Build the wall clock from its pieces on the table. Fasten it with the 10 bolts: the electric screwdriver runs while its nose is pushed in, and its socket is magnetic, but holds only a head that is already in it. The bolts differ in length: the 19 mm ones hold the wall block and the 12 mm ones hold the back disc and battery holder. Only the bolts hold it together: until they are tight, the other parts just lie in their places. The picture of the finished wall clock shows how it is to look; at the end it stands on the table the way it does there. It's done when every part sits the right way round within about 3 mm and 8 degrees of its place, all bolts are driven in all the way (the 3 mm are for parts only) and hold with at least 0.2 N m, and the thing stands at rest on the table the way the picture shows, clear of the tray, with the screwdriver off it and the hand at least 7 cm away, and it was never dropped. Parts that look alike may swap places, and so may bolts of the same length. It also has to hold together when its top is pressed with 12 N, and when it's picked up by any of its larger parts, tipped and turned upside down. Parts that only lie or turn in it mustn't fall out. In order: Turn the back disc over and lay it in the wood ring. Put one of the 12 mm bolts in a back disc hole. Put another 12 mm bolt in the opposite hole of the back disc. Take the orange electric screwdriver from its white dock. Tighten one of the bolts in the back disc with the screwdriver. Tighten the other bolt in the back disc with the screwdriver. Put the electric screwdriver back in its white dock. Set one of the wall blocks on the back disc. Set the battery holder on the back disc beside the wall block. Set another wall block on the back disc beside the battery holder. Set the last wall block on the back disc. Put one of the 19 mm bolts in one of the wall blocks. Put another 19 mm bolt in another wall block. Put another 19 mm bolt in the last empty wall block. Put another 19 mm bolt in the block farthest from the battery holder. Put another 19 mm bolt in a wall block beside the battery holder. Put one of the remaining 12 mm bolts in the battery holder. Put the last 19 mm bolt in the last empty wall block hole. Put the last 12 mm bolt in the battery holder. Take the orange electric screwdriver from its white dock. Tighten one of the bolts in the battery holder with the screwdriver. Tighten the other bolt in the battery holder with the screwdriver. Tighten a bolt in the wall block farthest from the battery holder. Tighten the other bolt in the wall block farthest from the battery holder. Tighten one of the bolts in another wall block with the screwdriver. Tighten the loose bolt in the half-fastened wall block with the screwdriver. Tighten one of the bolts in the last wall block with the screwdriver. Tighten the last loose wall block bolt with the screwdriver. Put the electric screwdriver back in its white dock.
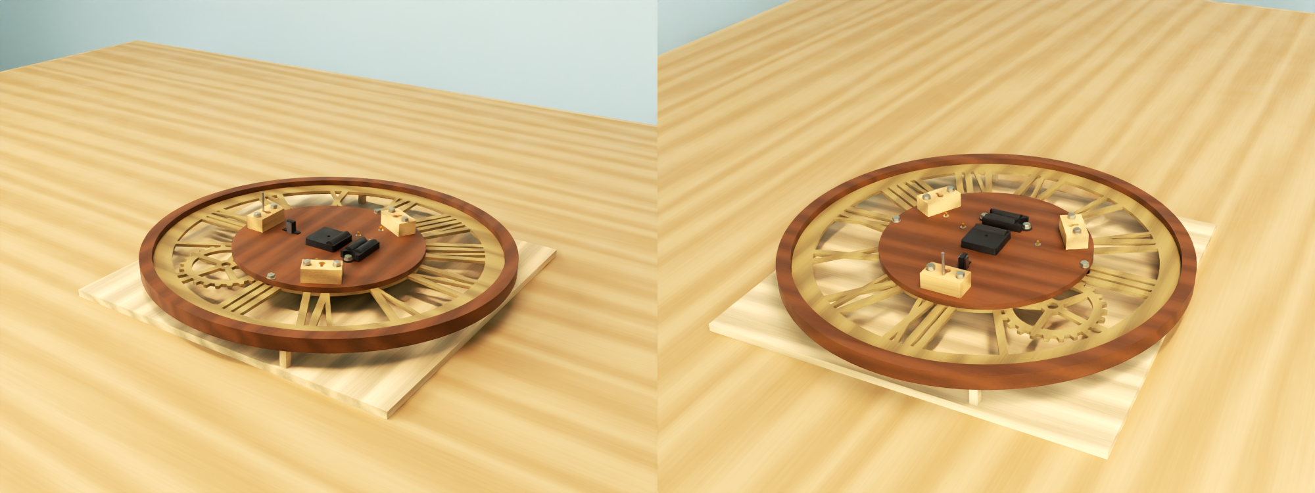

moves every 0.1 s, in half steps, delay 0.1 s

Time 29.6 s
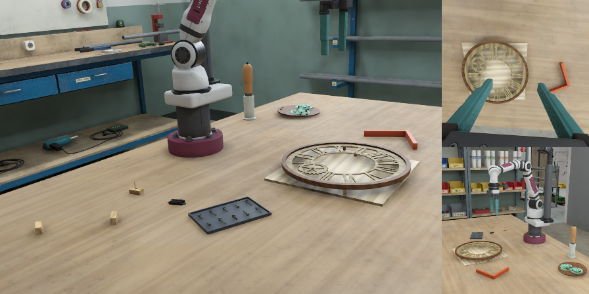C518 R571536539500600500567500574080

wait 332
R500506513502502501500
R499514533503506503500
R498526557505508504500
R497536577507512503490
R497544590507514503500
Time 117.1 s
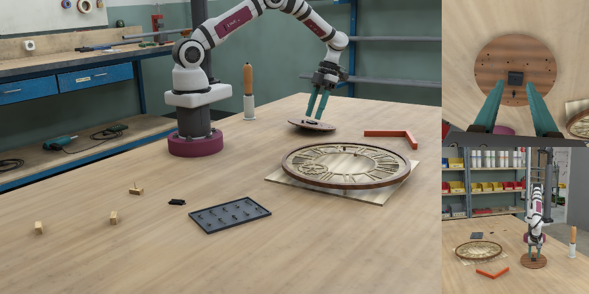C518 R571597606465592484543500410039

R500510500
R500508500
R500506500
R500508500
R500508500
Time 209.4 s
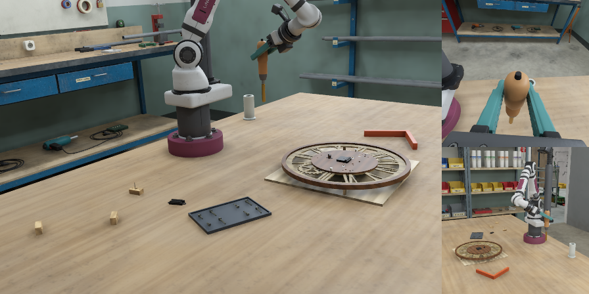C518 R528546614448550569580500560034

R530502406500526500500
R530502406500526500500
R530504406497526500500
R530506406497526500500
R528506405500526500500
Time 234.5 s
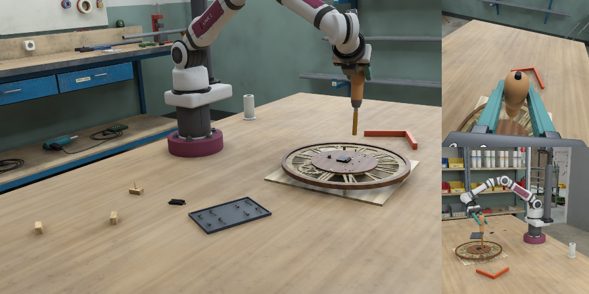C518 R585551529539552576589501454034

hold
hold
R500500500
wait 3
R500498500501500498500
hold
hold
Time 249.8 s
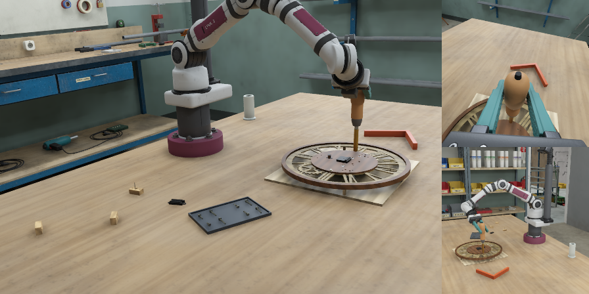C518 R585563530540549577589501454034

R499508502
hold
hold
R498506499
hold
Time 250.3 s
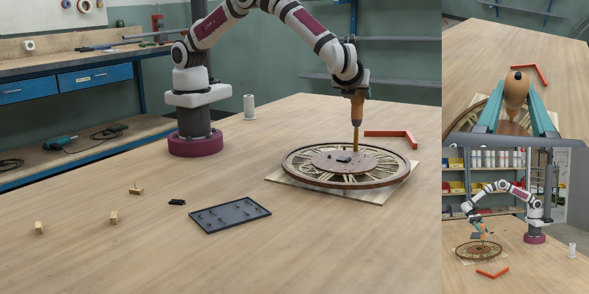C518 R585564530540550577589501454034

R498508499
hold
hold
hold
hold
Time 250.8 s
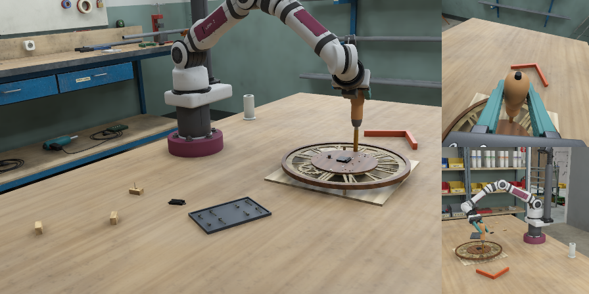C518 R585564530539549577589501454034

R498508499
hold
hold
hold
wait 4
R499506502496500502500
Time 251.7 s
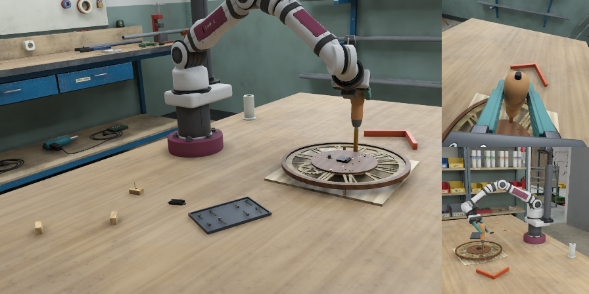C518 R585564530540549577589501454034

R502500504495500503500
R505496507492498507500
R510500513487498510500
R513506518482500513500
R515508520480502515500
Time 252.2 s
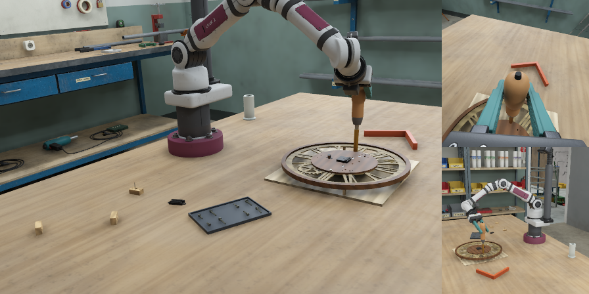C518 R587563532537555575589502455034

R515510520480500515500
R515510520480500515500
R515512520480500515500
R513512518482500513500
R512510517483500512500
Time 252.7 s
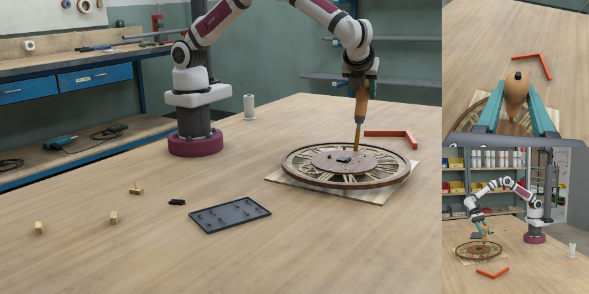C518 R591565538529571565589506454034

R508504512488502508500
R505496507492502507500
R502484501
R501478498
R500486500
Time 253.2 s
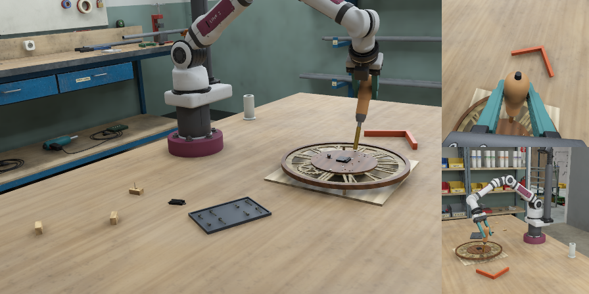C518 R593566540524578557588508453034

R500494500
hold
hold
hold
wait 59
R491490511500494500500
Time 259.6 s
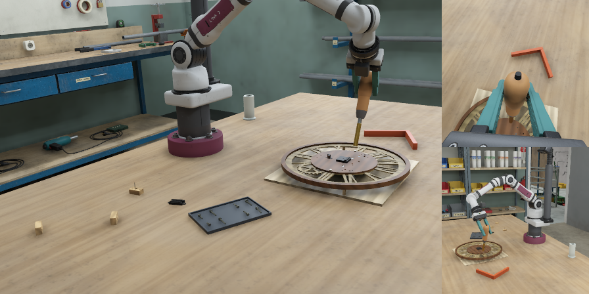C518 R593564540524578558588507453034

R483480527503490500500
R471470549504482501500
R460462565506476502500
R452458579507470501500
R445460584509468502500
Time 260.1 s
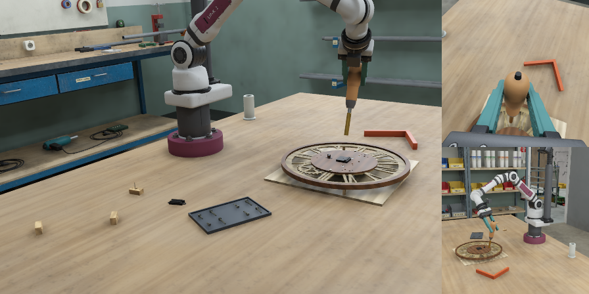C518 R586557551516576562593508465034

R444462586509466502500
R442466587509466502500
R442468587510466503500
R440472588510466503500
R440474588509466502500
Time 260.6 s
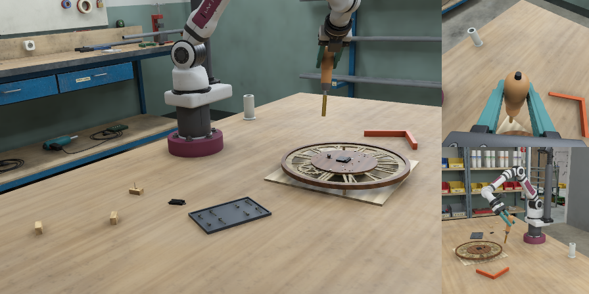C518 R572549574496572570599511494034

R440474588509466502500
R442476587510466503500
R442478587510466503500
R442480587509466502500
R444482586509466502500
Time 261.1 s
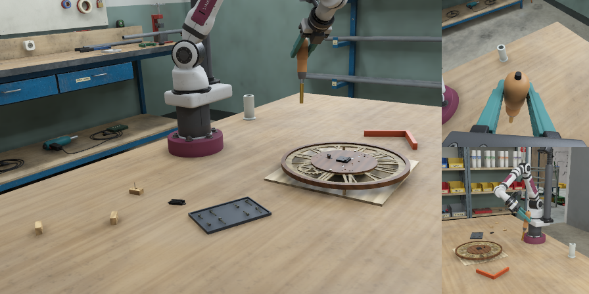C518 R556543597474566570596511525034

R441484586510464503500
R439486585512466502500
R438488586510466500500
R440490588509466502500
R441492586509466502500
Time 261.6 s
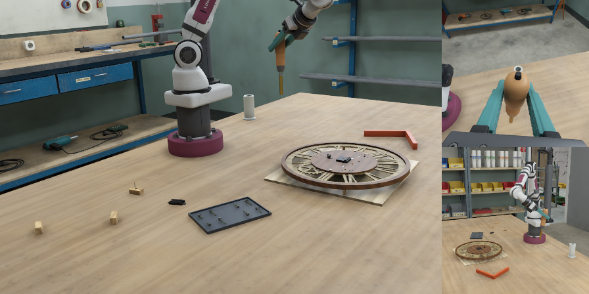C518 R541540619453561564584509554034

R442494584510466503500
R441498583512466502500
R439500585510468500500
R442502587510468500500
R445508587509468502500
